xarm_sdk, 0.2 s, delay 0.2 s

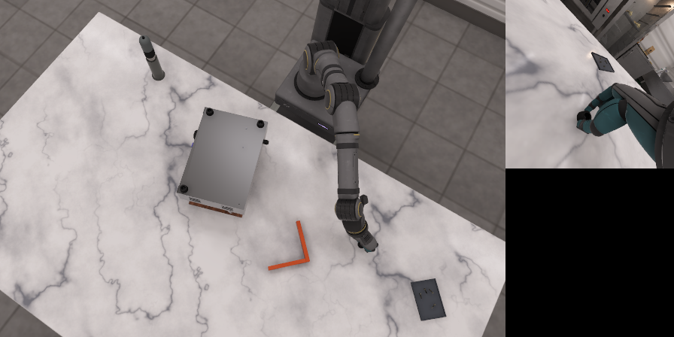R 500 425 773, 0 0 -100, 26 96 0, 9, tips 13 25 105, 13 55 105, 5 38 54. Base. Camera 843 228 2072, -27 -17 -95, -54 84 0
arm.set_servo_cartesian([500.3, 425.0, 773.1, -179.9, -0.1, 164.8])
arm.set_gripper_position(91)
arm.move_thumb(12.6, 24.9, 104.5)
arm.move_index(13.0, 54.6, 105.3)
arm.move_middle(5.3, 37.7, 53.9)
base.move(0.0, 0.0, 0.0)

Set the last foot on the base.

arm.set_servo_cartesian([504.1, 415.0, 793.3, -179.9, -0.1, 163.8])
arm.set_gripper_position(0)
arm.move_thumb(13.0, 31.6, 102.9)
arm.move_index(13.8, 47.9, 103.9)
arm.move_middle(5.3, 37.7, 53.8)
base.move(0.1, -0.2, 0.0)
